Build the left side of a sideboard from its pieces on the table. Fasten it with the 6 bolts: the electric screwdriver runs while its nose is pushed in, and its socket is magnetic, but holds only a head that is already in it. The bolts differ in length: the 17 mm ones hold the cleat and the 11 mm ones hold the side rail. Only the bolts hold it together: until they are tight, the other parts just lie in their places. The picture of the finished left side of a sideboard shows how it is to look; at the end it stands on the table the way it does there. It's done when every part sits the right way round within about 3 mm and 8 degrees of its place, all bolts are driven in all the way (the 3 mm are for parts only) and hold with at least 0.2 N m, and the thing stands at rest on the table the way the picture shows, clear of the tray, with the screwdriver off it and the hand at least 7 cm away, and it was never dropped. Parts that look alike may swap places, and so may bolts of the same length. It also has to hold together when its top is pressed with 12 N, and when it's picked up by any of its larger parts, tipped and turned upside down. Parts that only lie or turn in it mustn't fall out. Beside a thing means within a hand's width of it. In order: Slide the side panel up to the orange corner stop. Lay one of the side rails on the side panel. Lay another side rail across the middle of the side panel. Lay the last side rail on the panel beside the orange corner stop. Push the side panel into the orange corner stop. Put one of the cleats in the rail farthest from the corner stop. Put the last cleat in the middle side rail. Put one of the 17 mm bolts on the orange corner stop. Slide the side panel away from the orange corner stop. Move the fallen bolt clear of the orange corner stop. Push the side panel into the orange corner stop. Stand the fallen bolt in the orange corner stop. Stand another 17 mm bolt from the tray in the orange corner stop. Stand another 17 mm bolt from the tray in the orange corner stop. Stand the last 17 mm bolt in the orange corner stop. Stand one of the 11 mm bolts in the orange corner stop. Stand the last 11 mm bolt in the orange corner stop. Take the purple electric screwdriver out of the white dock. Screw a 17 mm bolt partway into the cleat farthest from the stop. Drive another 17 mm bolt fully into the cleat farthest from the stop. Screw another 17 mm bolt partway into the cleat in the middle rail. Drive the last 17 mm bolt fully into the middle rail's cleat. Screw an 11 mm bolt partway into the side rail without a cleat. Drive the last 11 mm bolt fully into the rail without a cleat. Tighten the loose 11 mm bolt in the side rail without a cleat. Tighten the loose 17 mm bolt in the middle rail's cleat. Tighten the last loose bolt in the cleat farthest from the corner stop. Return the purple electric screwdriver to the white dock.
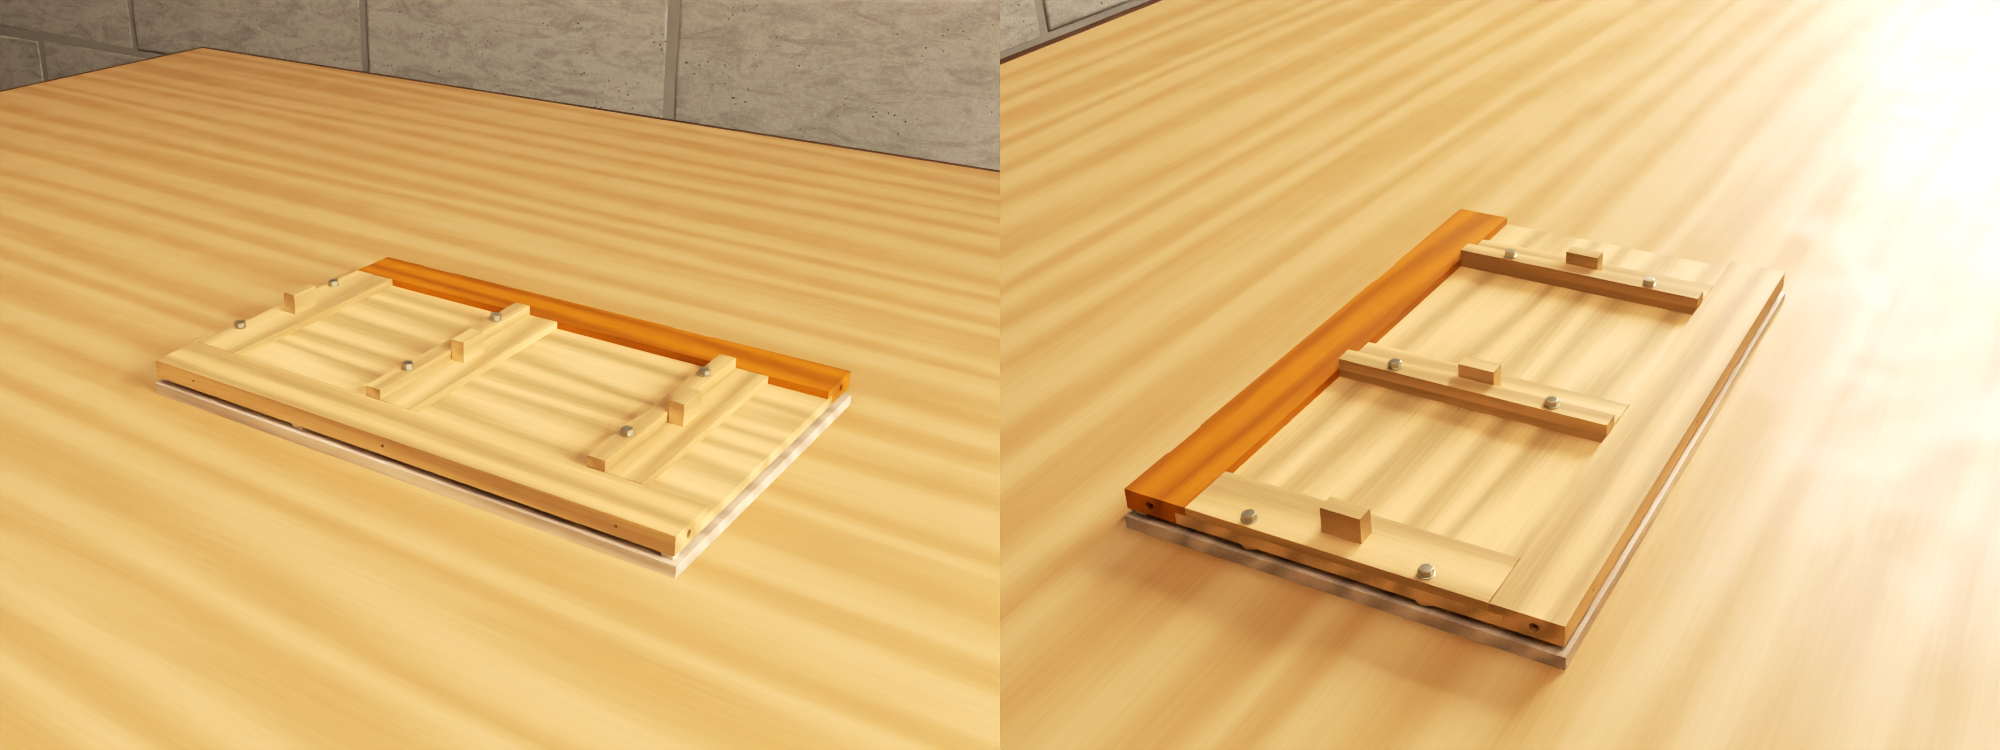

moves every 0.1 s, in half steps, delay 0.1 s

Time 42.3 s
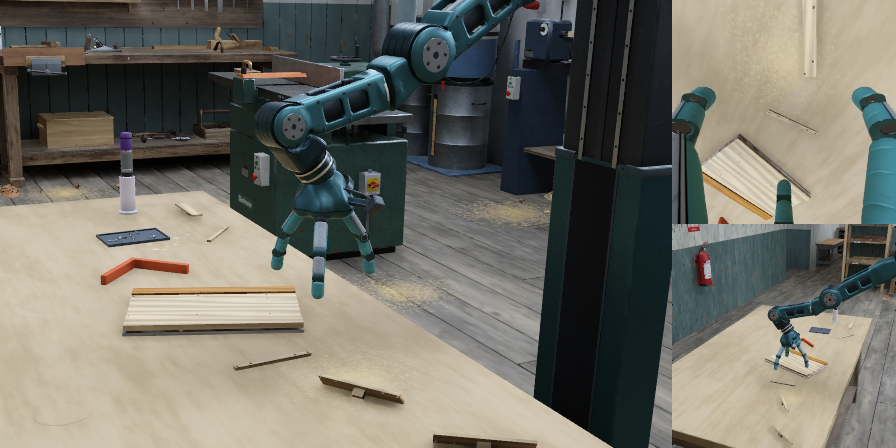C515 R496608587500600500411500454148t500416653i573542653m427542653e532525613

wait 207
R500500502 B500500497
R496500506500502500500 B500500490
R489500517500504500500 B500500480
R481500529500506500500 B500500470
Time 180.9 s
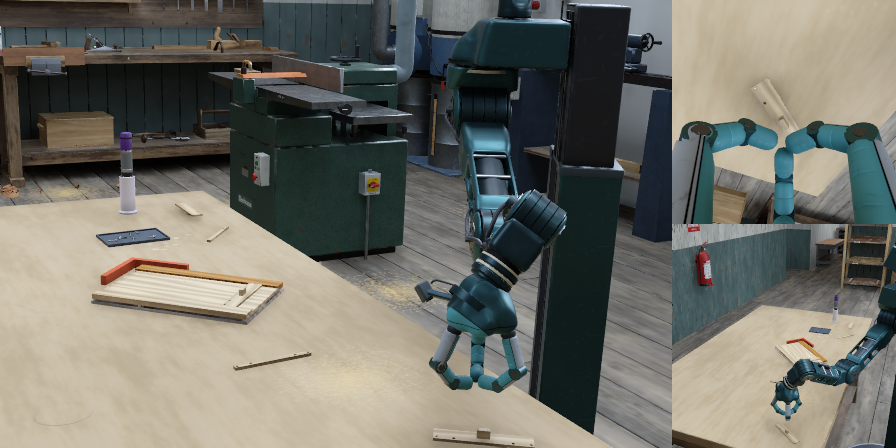C515 R550631534500600500593500537008t500484632i509505630m491505630e567596602

hold
Rt500498501
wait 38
R502500500500498500500
R502500500500494500500
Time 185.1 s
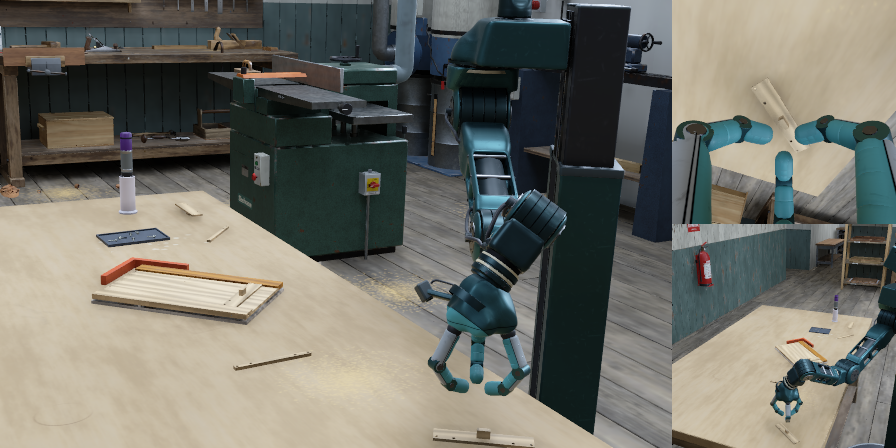C515 R550631534500600500593500537025t500479637i518510636m482510636e567596602

R504500498500488500500
R506502498502482498500
R508504498502474498500
R508504496500468498500
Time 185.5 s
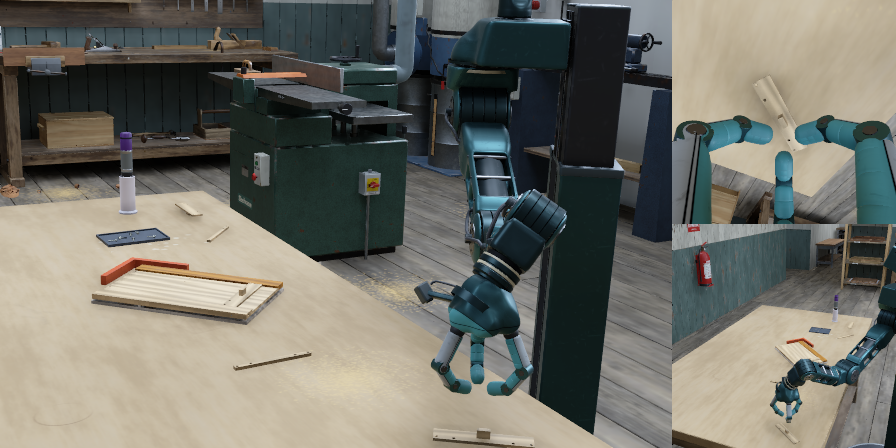C515 R551631533501600501590499544025t500479637i518510636m482510636e568597602

R510504496500464500500
R510504494498464500500
R510504494498466500500
R508504496498470500500
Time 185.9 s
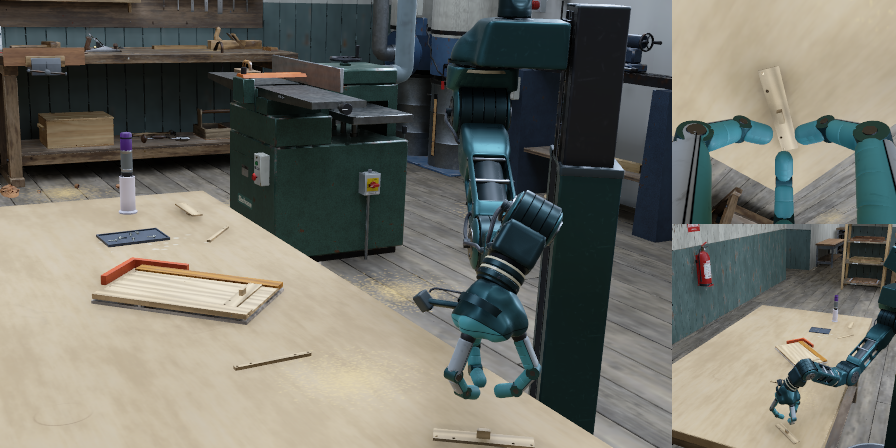C515 R553632532501600501576499565025t500479637i518510636m482510636e567600604

R506504496498476500500
R504502496498484502500
R502502498498490502500
hold
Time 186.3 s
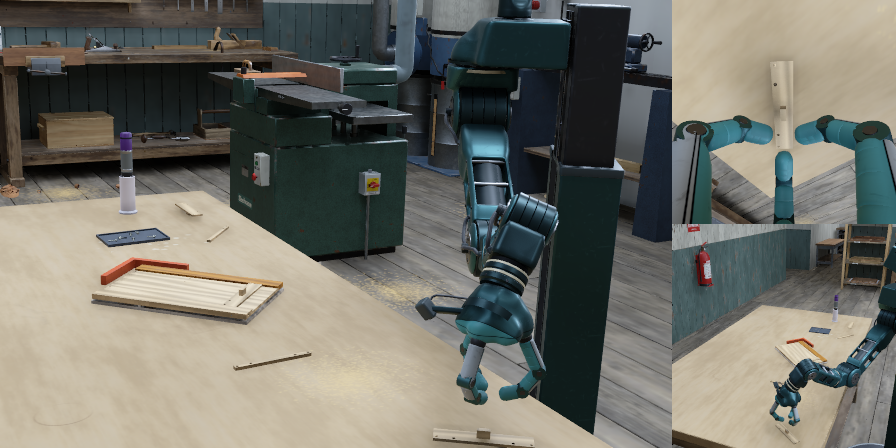C515 R554633531500600500563500577025t500479637i518510636m482510636e567602605

hold
hold
hold
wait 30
R500504500
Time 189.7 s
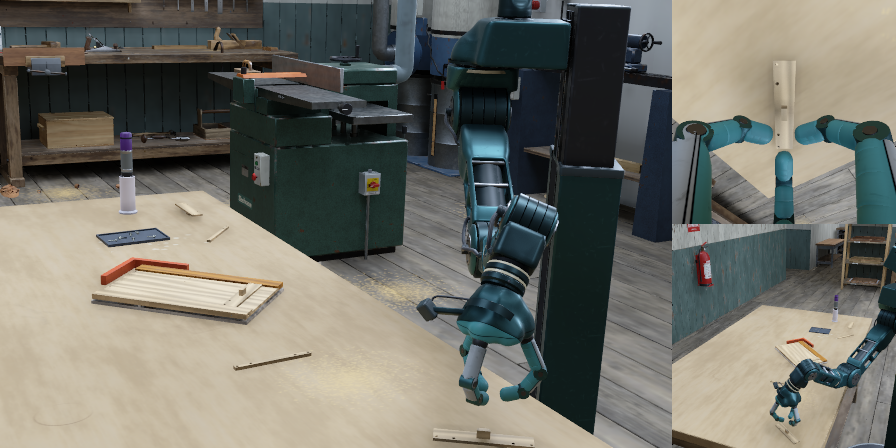C515 R554633531499600499562501579025t500479637i518510636m482510636e567602606

R500518500
R500536500t500501500i499500500
R500554500502500498500
R500560502
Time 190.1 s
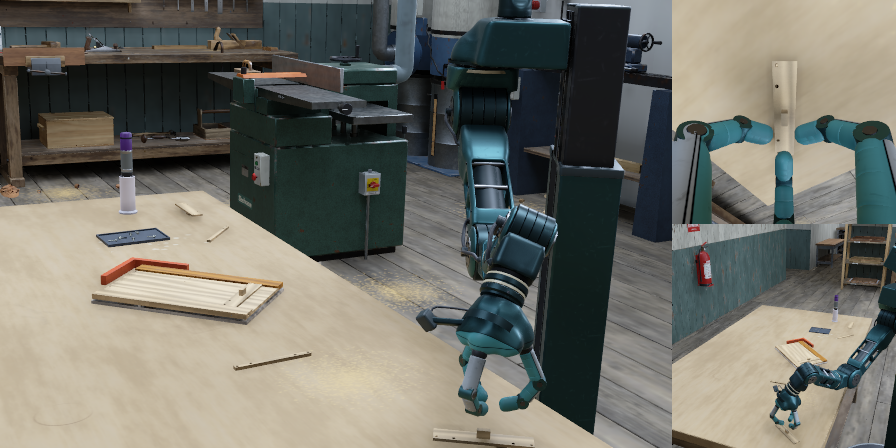C515 R554638531499600499562501579025t500479637i518510636m482510636e567604607

R500550502
R500532500
R500518500t500502498i497498498m503498498
Rt500503498i496498498m504498498
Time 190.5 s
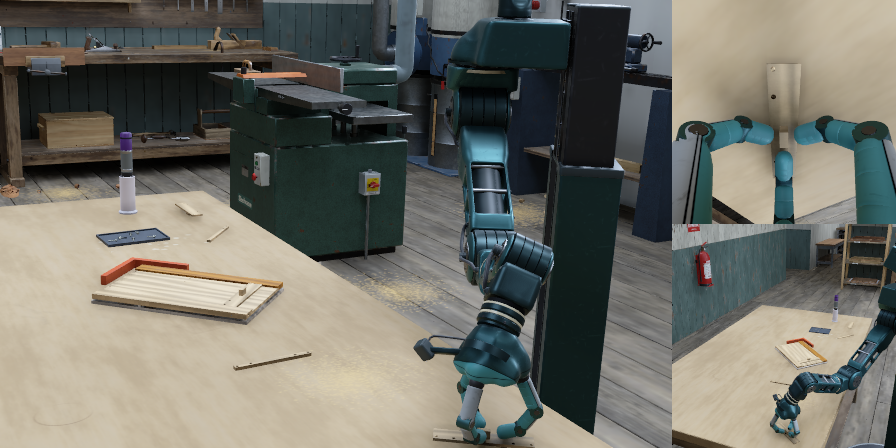C515 R554647531500600500562500579024t500480637i517510636m482510636e567606609

hold
R500500500t500501500
Rt500501501m501499500
Rt500501500i499499500
Rt500502500m501499500
Ri498499500m502499500
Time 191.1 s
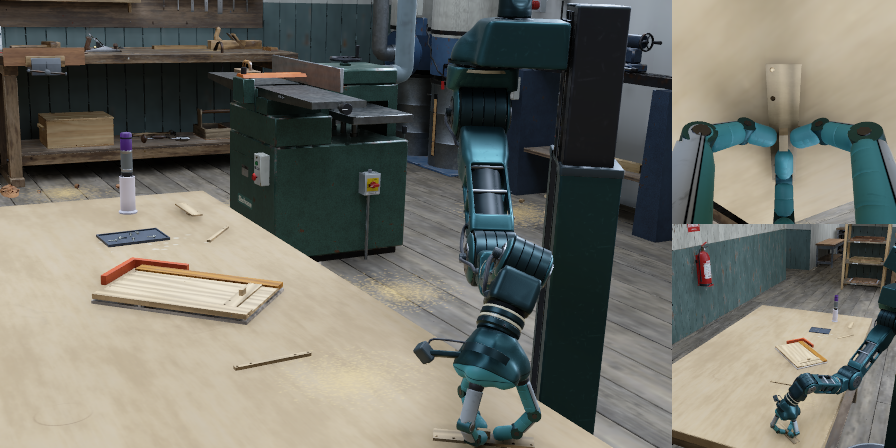C515 R554648531500600500562500579015t500484635i513508635m486508635e567607609

hold
Rt500501500
Rt500502500i499499500m501499500
hold
Ri499499500m501499500
Rt500501500i498499500m502499500
Rt500501500
Rt500502500
Ri498499499
Rm501499499
Rt500502499
Ri497498499
hold
Rm501499500
hold
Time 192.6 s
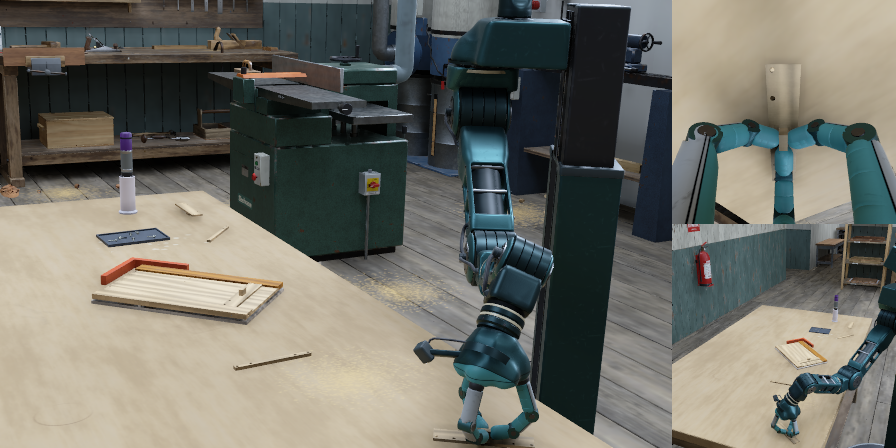C515 R554648531500600500562500579008t500486636i511506636m490506635e567607609

hold
hold
hold
hold
Ri497498498
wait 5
R500500500
R500498500
R500490500
R500480500
R494466500500502500500
R484454503500504500500
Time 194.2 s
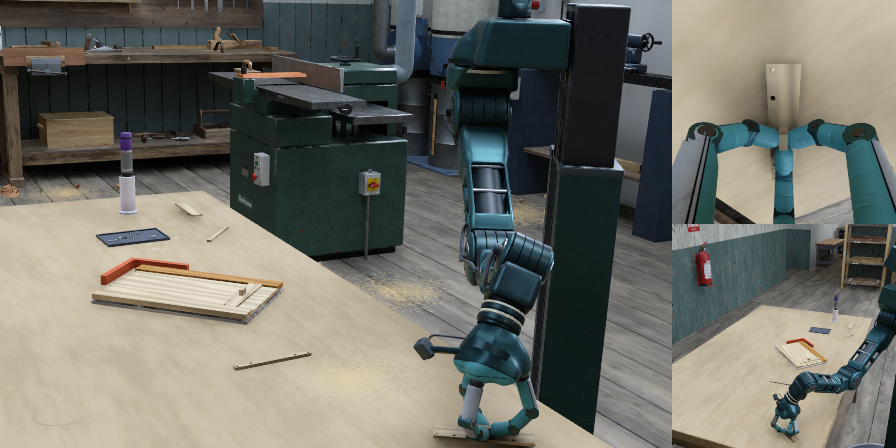C515 R554646531500600500562500579008t500486636i511506636m490506635e567606608

R466448506500508500500
R446448511500514500500
R427458518500518500500
R411474522500522500500
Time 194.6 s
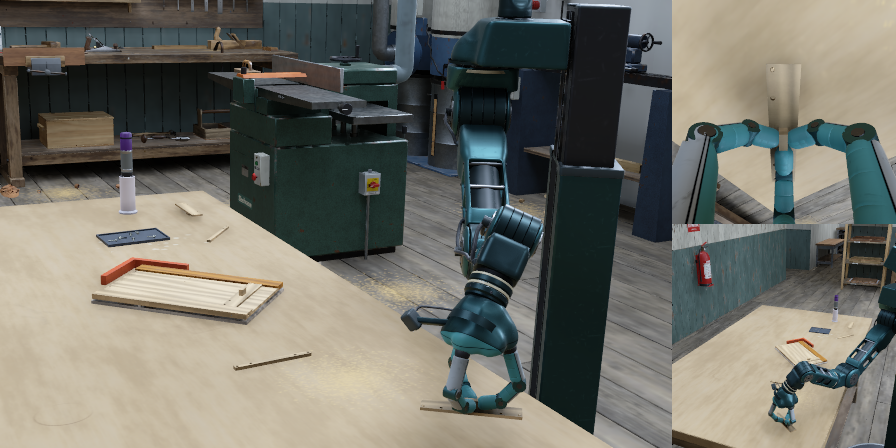C515 R548636532500600500566500575008t500486636i511506636m490506635e564603606

R403488529500524500500
R402494533502524500500
R402498537502524500500
R400500539500526500500
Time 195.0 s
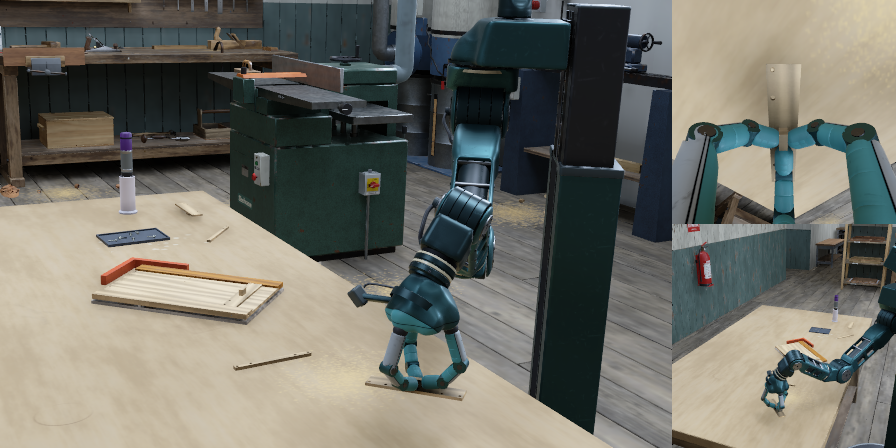C515 R528632538501600500578500563008t500486636i511506636m490506635e554603607

R402502543500526502500
R404498547502526502500i497498497
R408496551502526500500
R411498556500526500500
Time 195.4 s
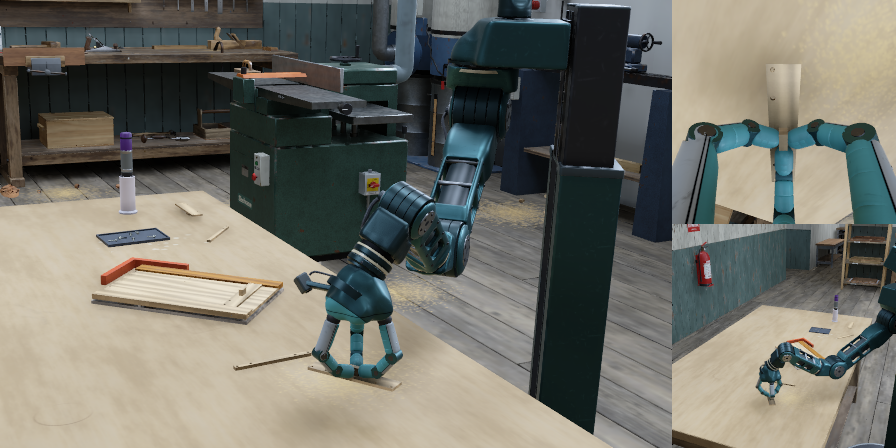C515 R508632547500600500588500547008t500486636i511506636m490506635e544603610

R411500560500526502500
R415500564500526502500
R417500566500526500500i497498498m500500501
R421502568500526500500i497498498
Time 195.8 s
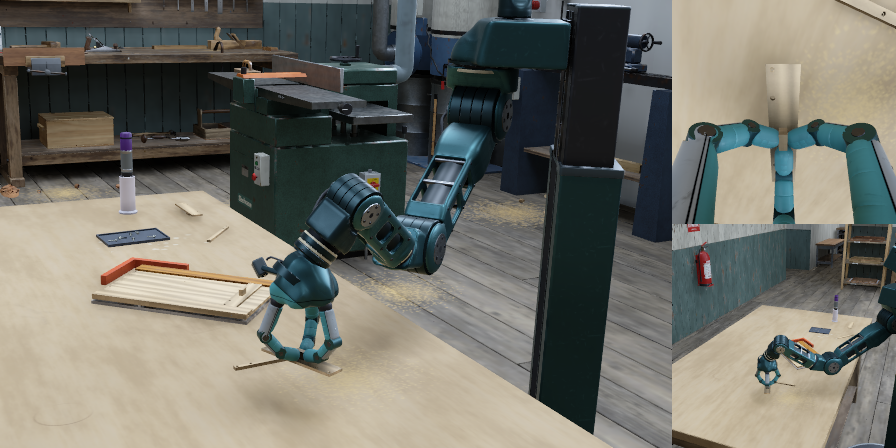C515 R489632559500600500596500529008t500486636i511506635m490506635e534604616

R421502570502526500500
R424500574502526500500m501500499
R426498578500526502500i497498498
R430498580500528502500i497498498
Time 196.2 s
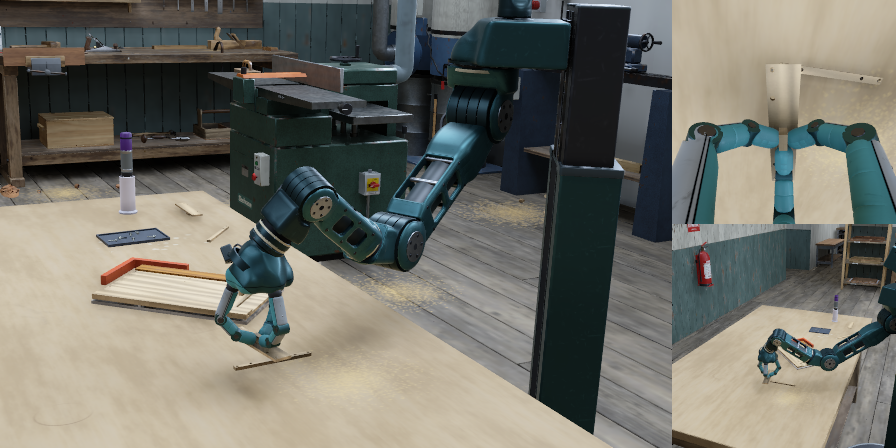C515 R472632574501600501599499511009t500486636i511506635m489506636e525604622

R434500581500528500500i497498498
R436498583500526500500i497498498
R440500587500526500500
R442500589502526502500
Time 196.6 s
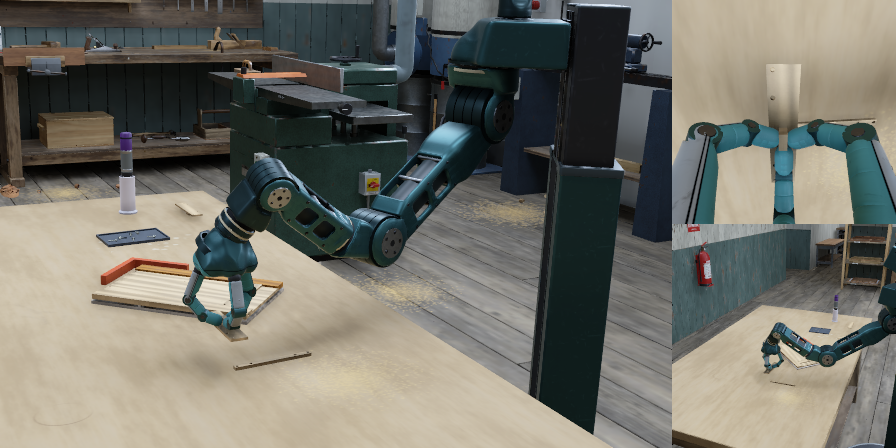C515 R458632591501600500600499491008t500486636i511506635m490506635e517605629

R447502593502528502500
R451502595500528500500
R455500596500526500500
R459500598500526500500
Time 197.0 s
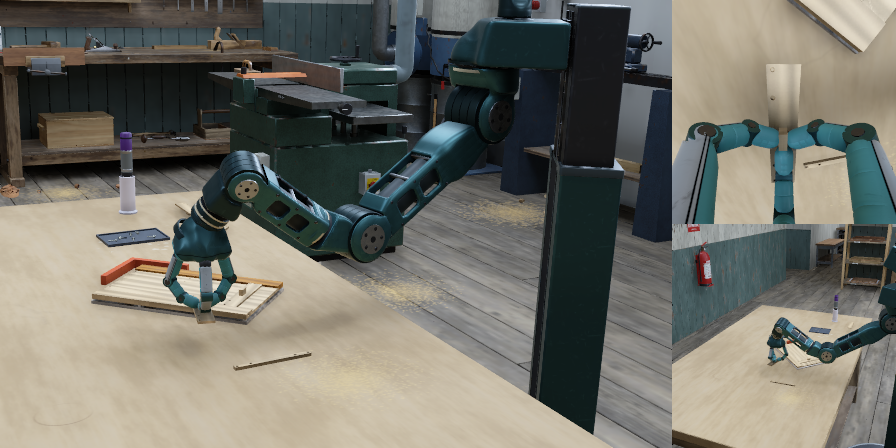C515 R446632610500600500596500471008t500486636i511506635m490506635e511605638

R463500598500526500500
R467500600502528502500
R471500602502528502500
R477500603500528500500
